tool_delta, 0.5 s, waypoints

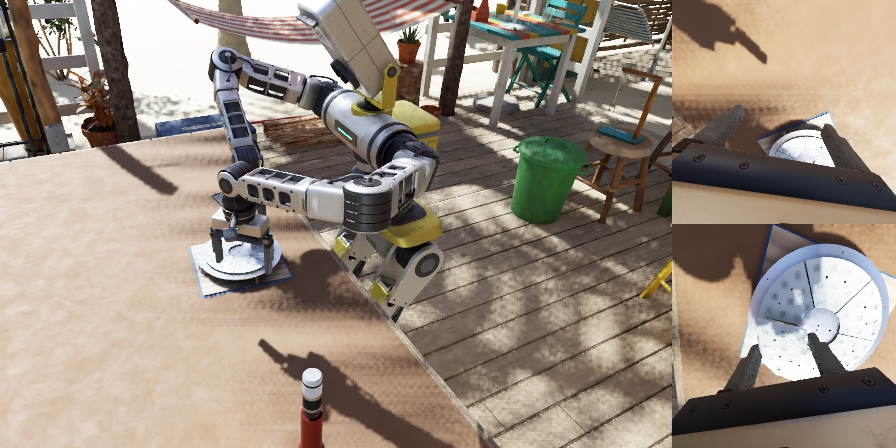R -196 796 1151, 4 100 -7, -59 -3 -81, 63. L -178 705 893, 0 100 0, -96 0 29, 108. Base. Camera 873, 2 55 83, 100 -4 0

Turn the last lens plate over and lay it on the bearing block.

R495490514504491492490 L500500500500501500500 B500500500
